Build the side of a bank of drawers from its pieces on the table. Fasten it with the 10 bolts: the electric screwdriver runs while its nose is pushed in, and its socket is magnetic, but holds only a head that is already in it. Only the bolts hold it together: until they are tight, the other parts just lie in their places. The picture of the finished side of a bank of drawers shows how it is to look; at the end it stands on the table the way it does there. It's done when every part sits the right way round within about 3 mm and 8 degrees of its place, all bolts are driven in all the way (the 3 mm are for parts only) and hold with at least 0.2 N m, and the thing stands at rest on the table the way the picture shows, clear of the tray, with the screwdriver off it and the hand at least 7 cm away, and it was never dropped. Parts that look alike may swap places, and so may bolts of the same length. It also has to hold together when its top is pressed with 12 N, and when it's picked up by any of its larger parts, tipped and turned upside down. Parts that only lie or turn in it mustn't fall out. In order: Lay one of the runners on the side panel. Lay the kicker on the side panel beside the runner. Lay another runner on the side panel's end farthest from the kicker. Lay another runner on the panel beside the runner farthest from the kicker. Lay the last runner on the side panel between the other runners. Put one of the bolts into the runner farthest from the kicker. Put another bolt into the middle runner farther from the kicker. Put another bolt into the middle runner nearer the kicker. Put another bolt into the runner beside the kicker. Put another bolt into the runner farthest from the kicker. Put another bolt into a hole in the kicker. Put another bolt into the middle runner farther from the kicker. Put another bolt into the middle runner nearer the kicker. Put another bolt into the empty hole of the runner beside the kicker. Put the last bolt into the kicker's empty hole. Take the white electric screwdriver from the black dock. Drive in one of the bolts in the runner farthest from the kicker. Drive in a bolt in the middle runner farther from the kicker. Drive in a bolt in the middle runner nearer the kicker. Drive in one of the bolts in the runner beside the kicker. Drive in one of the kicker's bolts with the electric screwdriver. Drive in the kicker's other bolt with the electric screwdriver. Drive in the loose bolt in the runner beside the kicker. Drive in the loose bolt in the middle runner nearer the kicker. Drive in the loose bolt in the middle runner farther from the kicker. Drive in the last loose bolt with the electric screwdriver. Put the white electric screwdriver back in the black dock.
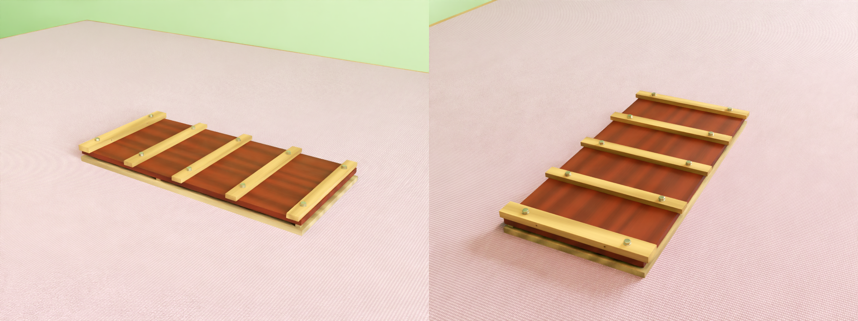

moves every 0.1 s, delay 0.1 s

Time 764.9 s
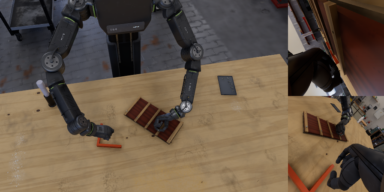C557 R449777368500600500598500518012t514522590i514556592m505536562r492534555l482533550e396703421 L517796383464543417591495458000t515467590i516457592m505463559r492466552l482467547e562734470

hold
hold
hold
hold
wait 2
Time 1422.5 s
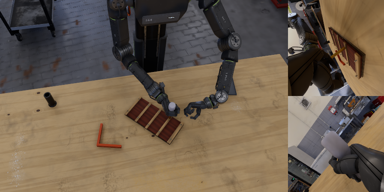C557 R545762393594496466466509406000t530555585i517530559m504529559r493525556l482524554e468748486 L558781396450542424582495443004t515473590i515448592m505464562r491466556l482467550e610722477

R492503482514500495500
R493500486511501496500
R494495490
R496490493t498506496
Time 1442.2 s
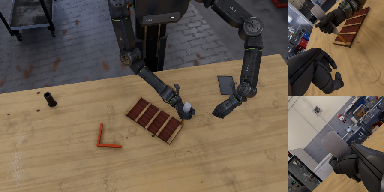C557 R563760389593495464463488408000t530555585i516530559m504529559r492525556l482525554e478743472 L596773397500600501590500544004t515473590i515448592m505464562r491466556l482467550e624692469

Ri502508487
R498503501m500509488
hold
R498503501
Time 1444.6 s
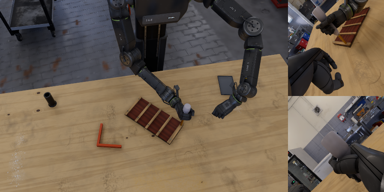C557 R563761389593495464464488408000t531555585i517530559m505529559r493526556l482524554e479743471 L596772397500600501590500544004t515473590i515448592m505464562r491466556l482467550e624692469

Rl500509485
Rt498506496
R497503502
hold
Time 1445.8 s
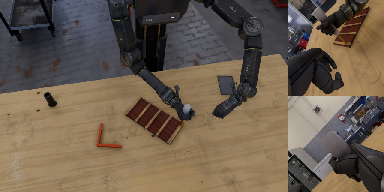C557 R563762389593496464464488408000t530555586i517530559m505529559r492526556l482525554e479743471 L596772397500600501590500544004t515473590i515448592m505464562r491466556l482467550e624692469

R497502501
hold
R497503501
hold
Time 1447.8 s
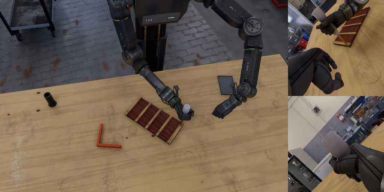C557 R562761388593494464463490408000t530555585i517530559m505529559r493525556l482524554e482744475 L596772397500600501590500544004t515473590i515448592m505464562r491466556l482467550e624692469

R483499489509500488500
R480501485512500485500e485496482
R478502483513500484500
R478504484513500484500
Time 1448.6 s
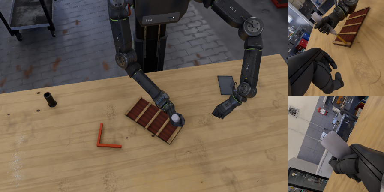C557 R550761378588476460465525410000t530555586i517530559m505529559r493525556l482524554e473742468 L596773397500600501590500544004t515473590i515448592m505464562r491466556l482467550e624692469

R492487493498500502500
R493485492495500506500
R494484490492500510500
R495486488489500513500
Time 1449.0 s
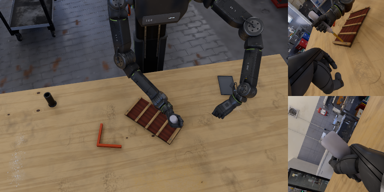C557 R548758375589478460465522409000t530555586i516530559m505529559r493525556l482524554e471742467 L596773397500600501590500544004t515473590i515448592m505464562r491466556l482467550e624692469

R496487486487500515500
R496490486486500516500
R496493488488500515500
R497498491490500512500
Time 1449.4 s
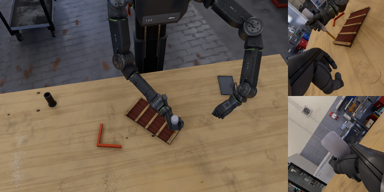C557 R547754370592488463463500407000t530555586i516530559m505529559r493525556l482524554e470740462 L596773397500600501590500544004t515473590i515448592m505464562r491466556l482467550e624692469

R498502494493500509500
R498506497495500506500t499506495
R498507499
R499506501
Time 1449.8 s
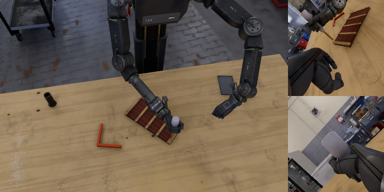C557 R546756368593494464463488408000t530555585i516530559m505529559r493525556l482524554e470738458 L596773397500600501590500544004t515473590i515448592m505464562r491466556l482467550e624692469

R499503501
Rl500509485
hold
Rt498505497
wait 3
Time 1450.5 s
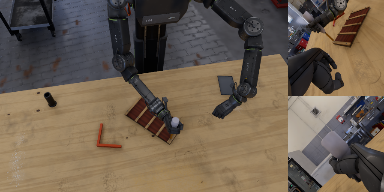C557 R546757368593494464463488408000t530555586i516530559m505529559r493525556l482524554e470737457 L596773397500600501590500544004t515473590i515448592m505464562r491466556l482467550e624692469

Rt498505498l499508485
hold
hold
hold
hold
hold
Rt499506496
hold
Rl500509485
hold
hold
hold
hold
Rl500509484
hold
hold
hold
Rt498506496
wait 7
Rr499511486
hold
hold
hold
Rl500509485
hold
hold
Rr498511487
hold
hold
Rr499511487
hold
hold
hold
hold
hold
Ri502508486
Rl499508485
hold
hold
hold
hold
hold
hold
Rl500509485
hold
hold
hold
Rr499511488
Ri502509487
hold
hold
hold
Rl500509485
hold
hold
Ri501509487
hold
hold
Rr499511487
hold
hold
hold
hold
R499499501t499505497
R500500500
R500501500
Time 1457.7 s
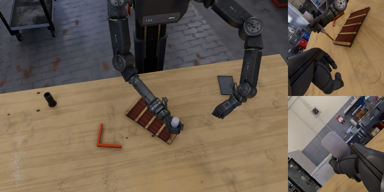C557 R546757368593494464463488408000t530555586i516530559m505529559r493526556l482525554e471737457 L596773397500600501590500544004t515473590i515448592m505464562r491466556l482467550e624692469

R501502500
R500502500
R499501500
hold
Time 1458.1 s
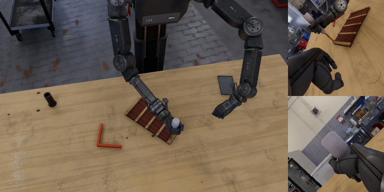C557 R547759367593494464463488408000t530555586i516530559m505529559r493526556l482525554e472736456 L596773397500600501590500544004t515473590i515448592m505464562r491466556l482467550e624692469

hold
R499499501
hold
hold
hold
hold
hold
hold
Rt498506496
hold
hold
Ri502509487
hold
hold
Rl499508485
hold
hold
hold
hold
hold
hold
Rl500509485
hold
hold
hold
hold
hold
Rm500510488
Rl500509485
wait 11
Rr498511487
hold
hold
hold
hold
hold
hold
Rr499511487
hold
R499500501
R499501501i501509487
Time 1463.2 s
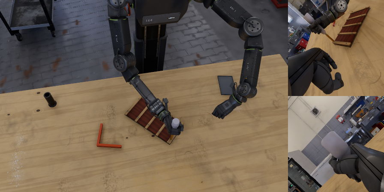C557 R547759367593494464463488408000t530555585i517530559m505529559r492525556l482525554e472736456 L596773397500600501590500544004t515473590i515448592m505464562r491466556l482467550e624692469

R499502501
R499502501
R499501501
R499502501
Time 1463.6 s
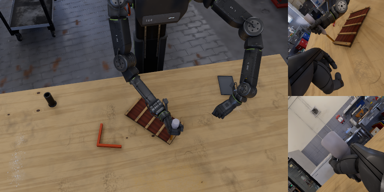C557 R547760367593494464463488408000t530555585i516530559m505529559r492525556l482525554e473736456 L596773397500600501590500544004t515473590i515448592m505464562r491466556l482467550e624692469

R498503501
Rl499508485
hold
R498502502
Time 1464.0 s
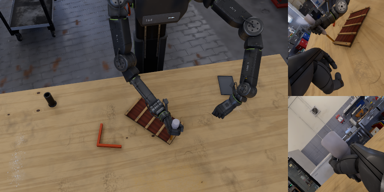C557 R547760367593495464463488408000t530555585i516530559m505529559r492525556l482524554e473736455 L596773397500600501590500544004t515473590i515448592m505464562r491466556l482467550e624692469

hold
hold
R498502501
Rt499505497r499511486l500509485
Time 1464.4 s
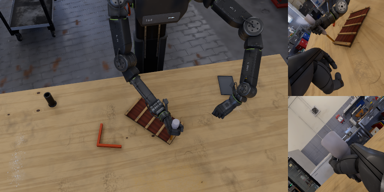C557 R547760367593495464463488408000t530555585i516530559m505529559r492525556l482524554e473736455 L596773397500600501590500544004t515473590i515448592m505464562r491466556l482467550e624692469

R498502502
R498502502
hold
R498502501r499511487
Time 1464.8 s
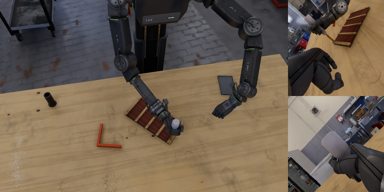C557 R547761367593495464463488408000t530555586i516530559m505529559r493525555l482525554e473736455 L596773397500600501590500544004t515473590i515448592m505464562r491466556l482467550e624692469

R498502501
hold
R498502502
hold
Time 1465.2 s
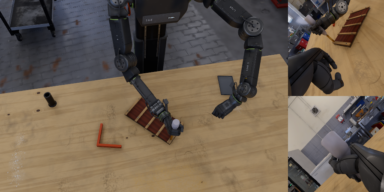C557 R547761367593495464463488408000t530555586i516530559m505529559r493525555l482525554e474735455 L596772397500600501590500544004t515473590i515448592m505464562r491466556l482467550e624692469

R498502502i502509487
hold
R498502501
hold
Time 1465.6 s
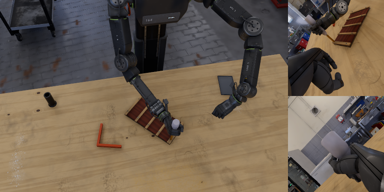C557 R547761367593495464464488408000t530555585i517530559m505529559r493525555l482525554e474735455 L596773397500600501590500544004t515473590i515448592m505464562r491466556l482467550e624692469

R498502501
hold
hold
R498502502
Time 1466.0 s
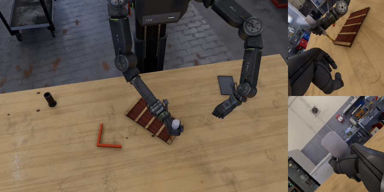C557 R547761367593496464463488408000t530555585i517530559m505529559r493525555l482525554e474735455 L596772397500600501590500544004t515473590i515448592m505464562r491466556l482467550e624692469

hold
hold
hold
hold
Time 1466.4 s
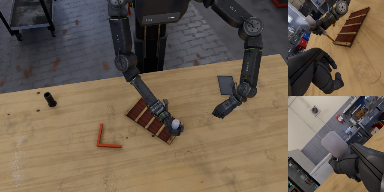C557 R547761367593496464463488408000t530555585i517530559m505529559r493525555l482525554e474735455 L596772397500600501590500544004t515473590i515448592m505464562r491466556l482467550e624692469

hold
R498502501
Rt498506497r498511487
hold
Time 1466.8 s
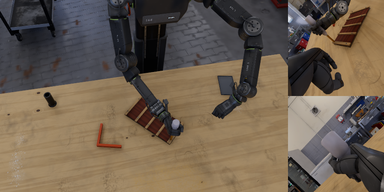C557 R547761367593496464463488408000t530555585i517530559m505529559r493525555l482525554e474735455 L596772397500600501590500544004t515473590i515448592m505464562r491466556l482467550e624692469

hold
R497502502i501509487
hold
hold
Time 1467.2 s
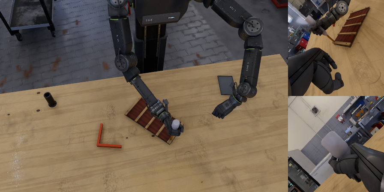C557 R547762367593496464463488408000t530555586i517530559m505529559r492525555l482525554e474735455 L596772397500600501590500544004t515473590i515448592m505464562r491466556l482467550e624692469

R498502501m499509487
Rt498506496
R498502501
hold
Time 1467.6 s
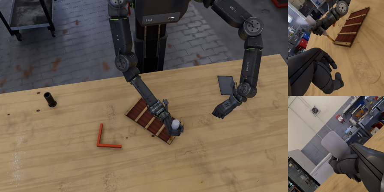C557 R547762367593495464463488408000t530555586i516530559m504529559r492525555l482524554e474735455 L596772397500600501590500544004t515473590i515448592m505464562r491466556l482467550e624692469

R498503502
hold
R498502502m500510488r499511488
hold
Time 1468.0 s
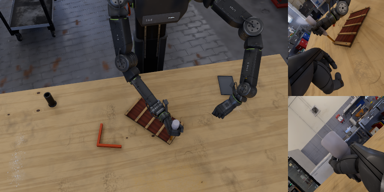C557 R547762367593495464464488408000t530555586i516530559m504529559r492525555l482524553e474735455 L596772397500600501590500544004t515473590i515448592m505464562r491466556l482467550e624692469

hold
hold
hold
R497503501
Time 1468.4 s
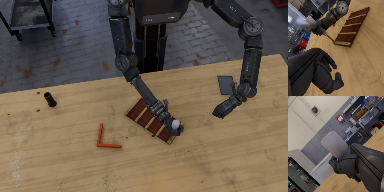C557 R547762367593496464464488408000t530555586i516530559m504529559r492526556l482525554e474735455 L596772397500600501590500544004t515473590i515448592m505464562r491466556l482467550e624692469

hold
hold
hold
hold
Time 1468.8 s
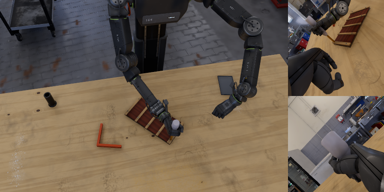C557 R547762367593496464463488408000t530555586i516530559m504529559r492526556l482525554e475735455 L596772397500600500590500544004t515473590i515448592m505464562r491466556l482467550e624692469

hold
Re513505510
hold
Rm500509488
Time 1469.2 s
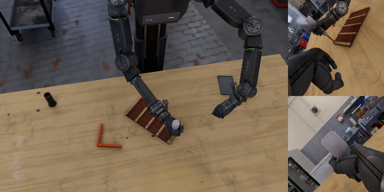C557 R547762367593496464464488408000t530555586i516530559m504529559r492525556l482524554e475735456 L596772397500600501590500544004t515473590i515448592m505464562r491466556l482467550e624692469

Rt498505496
R497501502
R497500502r499511487
R498499503498500500500
